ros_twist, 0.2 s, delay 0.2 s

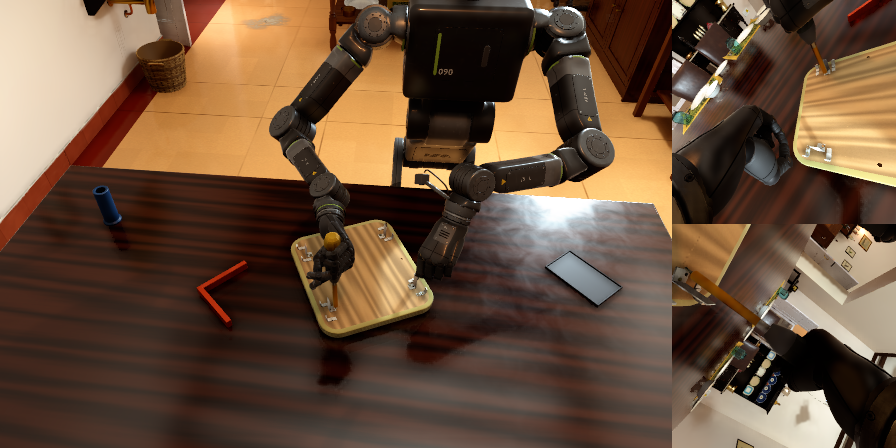R 658 -301 186, 86 -50 -9, 49 87 -6, 0, tips 15 54 118, 25 48 125, 5 38 119, -10 39 73, -22 37 70. L 543 -69 100, 0 0 -100, -87 50 0, 0, tips 18 -41 106, 20 -51 108, 7 -44 68, -10 -42 60, -21 -40 54. Base. Camera 1299 -185 943, -73 -8 -68, -11 99 -1

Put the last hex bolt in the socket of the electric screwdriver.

right_twist: {linear: {x: 0.000, y: 0.000, z: 0.000}, angular: {x: 0.00, y: 0.00, z: 0.00}}
right_gripper: {position: 0.000}
right_thumb: {thumb_x: 0.000, thumb_y: 0.000, thumb_z: 0.000}
right_index: {index_x: 0.000, index_y: 0.000, index_z: 0.000}
right_middle: {middle_x: 0.000, middle_y: 0.000, middle_z: 0.000}
right_ring: {ring_x: 0.000, ring_y: 0.000, ring_z: 0.000}
right_little: {little_x: 0.000, little_y: 0.000, little_z: 0.000}
left_twist: {linear: {x: 0.000, y: 0.000, z: 0.000}, angular: {x: 0.00, y: 0.00, z: 0.00}}
left_gripper: {position: 0.000}
left_thumb: {thumb_x: 0.000, thumb_y: 0.000, thumb_z: 0.000}
left_index: {index_x: 0.000, index_y: 0.000, index_z: 0.000}
left_middle: {middle_x: 0.000, middle_y: 0.000, middle_z: 0.000}
left_ring: {ring_x: 0.000, ring_y: 0.000, ring_z: 0.000}
left_little: {little_x: 0.000, little_y: 0.000, little_z: 0.000}
cmd_vel: {linear: {x: 0.000, y: 0.000}, angular: {z: 0.00}}
